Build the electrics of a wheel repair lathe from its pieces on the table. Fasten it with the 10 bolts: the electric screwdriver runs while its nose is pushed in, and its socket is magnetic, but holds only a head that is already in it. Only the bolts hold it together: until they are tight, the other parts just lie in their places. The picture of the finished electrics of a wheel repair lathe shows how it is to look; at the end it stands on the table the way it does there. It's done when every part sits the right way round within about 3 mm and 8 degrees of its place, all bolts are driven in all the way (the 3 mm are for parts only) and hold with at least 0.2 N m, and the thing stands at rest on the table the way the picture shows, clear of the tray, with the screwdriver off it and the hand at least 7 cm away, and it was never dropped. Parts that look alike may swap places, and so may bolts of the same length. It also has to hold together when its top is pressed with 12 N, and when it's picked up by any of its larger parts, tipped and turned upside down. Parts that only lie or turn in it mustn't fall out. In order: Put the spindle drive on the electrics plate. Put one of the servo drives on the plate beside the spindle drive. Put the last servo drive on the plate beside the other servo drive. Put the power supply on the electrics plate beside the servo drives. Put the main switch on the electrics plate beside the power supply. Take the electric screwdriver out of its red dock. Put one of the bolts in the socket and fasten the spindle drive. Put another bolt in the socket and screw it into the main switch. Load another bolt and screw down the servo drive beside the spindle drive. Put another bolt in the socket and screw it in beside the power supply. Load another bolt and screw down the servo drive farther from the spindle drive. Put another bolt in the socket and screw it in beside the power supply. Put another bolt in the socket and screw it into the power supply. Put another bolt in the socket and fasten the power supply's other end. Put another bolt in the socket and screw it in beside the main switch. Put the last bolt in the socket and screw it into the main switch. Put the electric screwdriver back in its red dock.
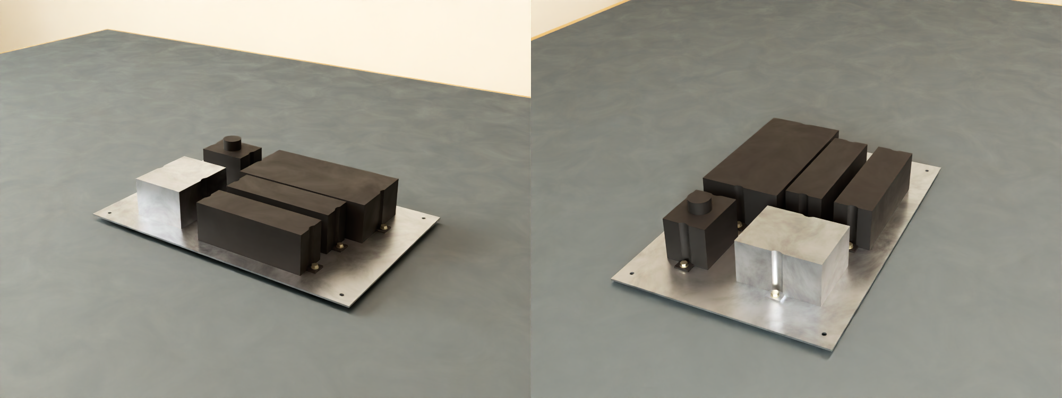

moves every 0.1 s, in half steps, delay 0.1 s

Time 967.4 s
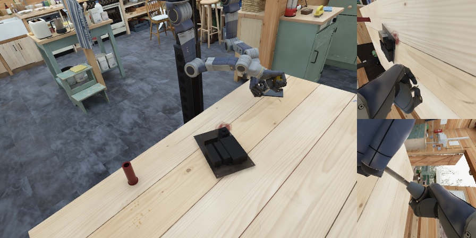C538 R611652476534565432593485533000t536563603i520535571m506534570r491531565l478532560e508638542 L605675511569559457571456554003t518466607i518439608m506457574r490460565l478460558e578640619

Rm500510490 Li500501500
R499492497
R499486494
R499480490i501508486
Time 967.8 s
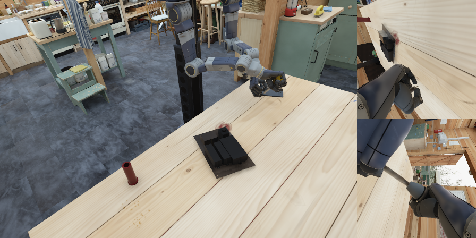C538 R611651476534565432593485533000t536563603i520535571m506534570r491531565l478532560e508638542 L605675511569559457572456554004t518467606i518439608m506457574r490460566l479461559e578640619

R499478487
R498484492
hold
hold
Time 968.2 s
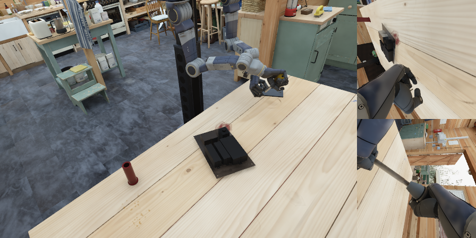C538 R611648473534565432593485533000t536563603i520535571m506534570r491531565l478532560e510637540 L605675511569559457572456554004t518467606i518440608m506457574r490460566l479461559e578640619

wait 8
Rm499510490
hold
hold
hold
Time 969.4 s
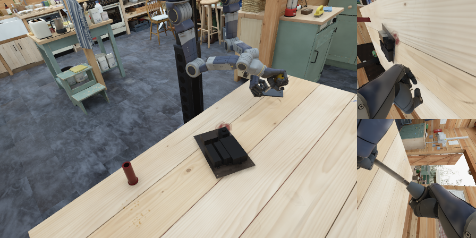C538 R611648473534565432593485533000t536563603i520535571m505534570r491531565l478532560e510637540 L605675511569559457572456554004t518467606i518440608m506457574r490460566l479461559e578640619

hold
hold
hold
hold
Rm500510490
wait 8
Rm500510489
hold
hold
hold
hold
hold
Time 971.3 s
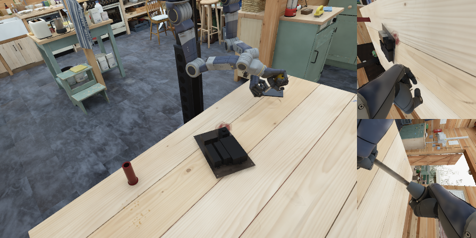C538 R611648473534565432593485533000t536563603i520535571m505534570r491531565l478532560e510637540 L605675511569559457572456554004t518467606i518440608m506457574r490460566l479461559e578640619

hold
Rr500510487
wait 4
Rr499510487
hold
hold
hold
Rm500510490
hold
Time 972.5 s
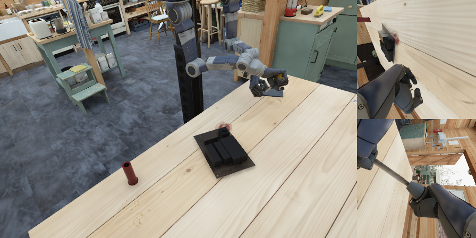C538 R611648473534565432593485533000t536563603i520535571m506534570r491531565l478532560e510637540 L605675511569559457572456554004t518467606i518440608m506457574r490460566l479461559e578640619

hold
hold
hold
hold
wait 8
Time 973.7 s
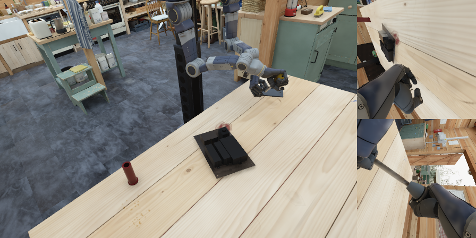C538 R611648473534565432593485533000t536563603i520535571m506534570r491531565l478532560e510637540 L605675511569559457572456554004t518467606i518440608m506457574r490460566l479461559e578640619

R496488495 L498496511499498502500
R493468478 L495492530499494504500
R478458469497504501500 L495492540498486511500
R455468473490510501500 L501498534496478517500
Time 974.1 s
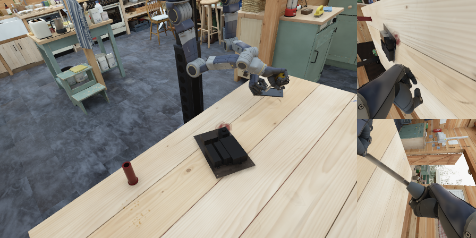C538 R609643469534564431594486532000t536563603i520535571m506534570r491531565l478532560e511637538 L604674516568561460570460558004t518467606i518440608m506457574r490460566l479461559e575640624

R433486482484514502500 L507504529497472519500
R416496486483516503500 L510506528497470522500
R407500485482518502500 L514506530496470524500
R404500483482520502500 L517504533496470524500
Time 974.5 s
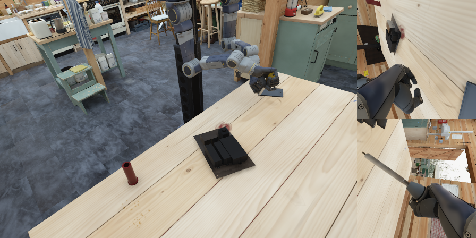C538 R592641464524555420597491523000t536563603i520535571m506534570r491531565l478532560e502640547 L607676522564572473562472574004t518467606i518440608m506457574r490460566l479461559e573640627

R407500482481520504500 L516506537497470522500
R409502486481518504500 L516506537496470521500
R409502489482518502500 L516506537496470521500
R409500486482518502500 L518504538497470522500
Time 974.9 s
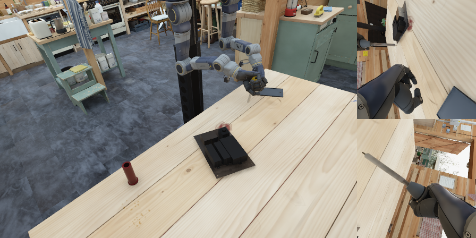C538 R574642461513544411599495512000t536563603i520535571m506534570r491531565l478532560e494640555 L610677530557580483549483585004t518467606i518440608m506457574r490460566l479461559e571640630

R409500486481518504500 L518506538496470524500
R406502484481520504500 L516508537495470523500
R408502483480518501500 L517510540497470522500
R409502481480518501500 L517510540497470522500
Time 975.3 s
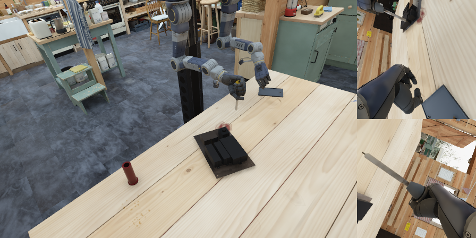C538 R553642457499530405600498498000t536563603i520535571m506534570r491531565l478532560e486639566 L613680538545589493530493595004t518467606i518440608m506457574r490460566l479461559e567640633

R409502481482518502500r499510487 L518508538497470522500
R408504483482518502500 L520508539497470522500
R407504485482518502500 L520508539496470524500
R404502483482520502500 L520510539495470523500
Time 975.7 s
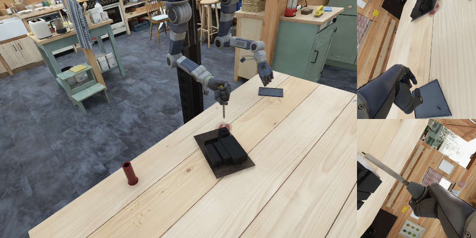C538 R533642452486515402599498485000t536563603i520535571m506534570r491531565l478532560e479637573 L617682547529596499509498600004t518467606i518440608m506457574r490460566l479461559e564639635

R410500484482518502500 L520510539496470521500
R425500487484514502500 L519510541497470522500
R444500490487512501500 L517510540497472522500
R458502494492510502500 L516508534498476518500
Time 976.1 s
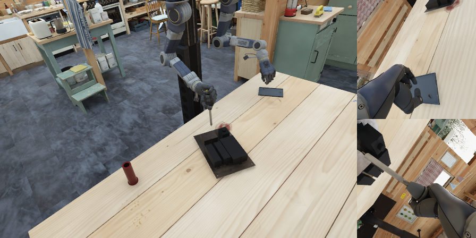C538 R515642449474502403597497474000t536563603i520535571m506534570r491531565l478532560e469633574 L620684555512599501486501599004t518467606i518440608m506457574r490460566l479461559e561639636

R471500497494506501500 L511504527498482513500
R479498499497504501500 L508502520498488511500
R488498500498504499500 L506500513498492506500
R493498500 L505502510499494504500
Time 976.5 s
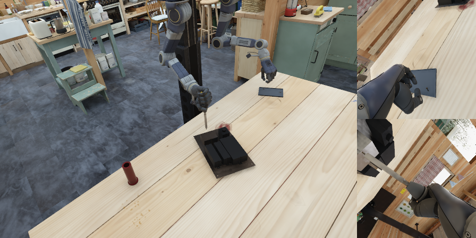C538 R509642448470497405595497470000t536563603i520535571m506534570r491531565l478532560e467633574 L622686560502600500474500596004t518467606i518440608m506457574r490460566l479461559e559638636

R496498502 L502502508501494503500
L501500506
L499498504
L501498503499500502500
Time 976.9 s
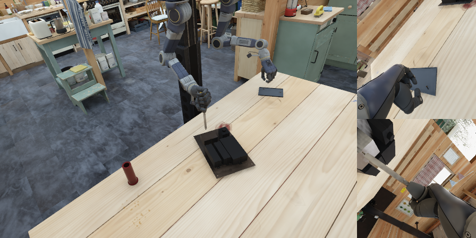C538 R508642448469497405595496469000t536563603i520535571m506534570r491531565l478532560e468633575 L623686561501600501470499596004t518467606i518440608m506457574r490460566l479461559e559638636

hold
hold
hold
hold
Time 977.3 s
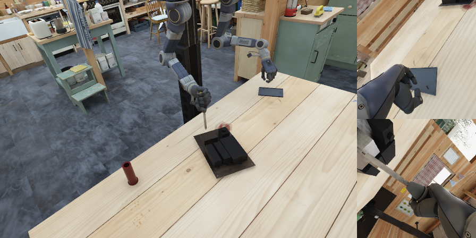C538 R508642448469497405595496469000t536563603i520535571m506534570r491531565l478532560e468633575 L623686561500600500470500596004t518467606i518440608m506457574r490460566l479461559e559638635

hold
hold
hold
hold
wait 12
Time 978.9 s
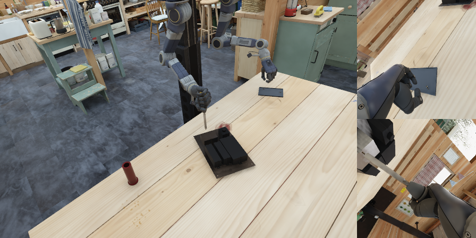C538 R508642448469497405595496469000t536563603i520535571m506534570r491531565l478532560e468633575 L623686561500600500470500596004t518467606i518440608m506457574r490460566l479461559e559638635

hold
hold
hold
hold
Ri502509487
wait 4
R499498502
R499506502
R500518500
R500526500i501509486
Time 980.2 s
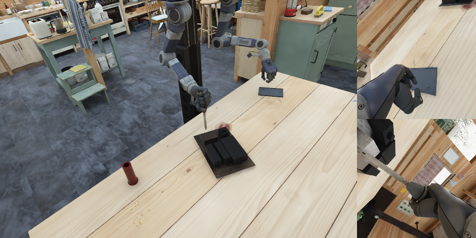C538 R508644448469497405595496469000t536563603i520535571m506534570r491531565l478532560e468633574 L623686561500600500470500596004t518467606i518440608m506457574r490460566l479461559e559638635

R501526498
R498526499
R498526499
R501520496
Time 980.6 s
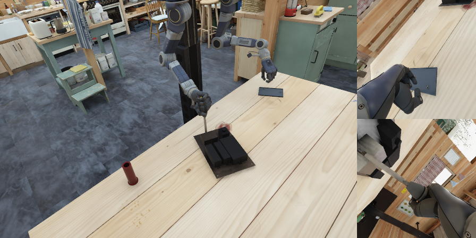C538 R508650447469497405595496469000t536563603i520535571m506534570r491531565l478532560e468633572 L623686561500600500470500596004t518467606i518440608m506457574r490460566l479461559e559638635

R503512495
R502508497m499510490
R500506500
R501506503
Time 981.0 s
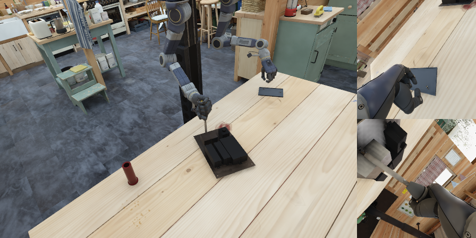C538 R509654446469498405595497469000t536563603i520535571m505534570r491531565l478532560e468634571 L623686561500600500470500596004t518467606i518440608m506457574r490460566l479461559e559638636

R501506503
R499504504
R497504508
R497504508m500510490
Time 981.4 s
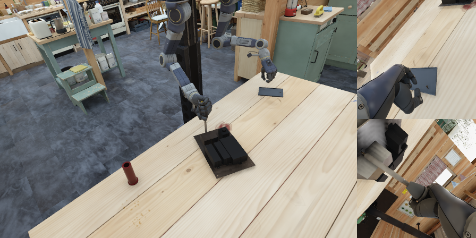C538 R509654446469497405595496469000t536563603i520535571m505534570r491531565l478532560e468634571 L623686561500600500470500596004t518467606i518440608m506457574r490460566l479461559e559638635

R497504508i501509487 L499498502
R497498508
R498496511
hold
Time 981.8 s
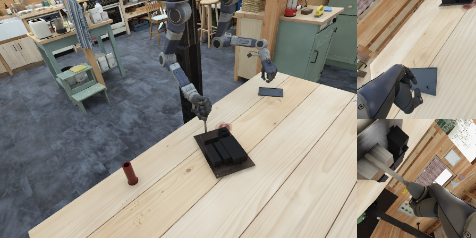C538 R508655447469497405595496469000t536563603i520535571m505534570r491531565l478532560e468634572 L623686561500600500470500596004t518467606i518440608m506457574r490460566l479461559e559638636

R499496509
R499498504
R501500498503500499500
R502502497
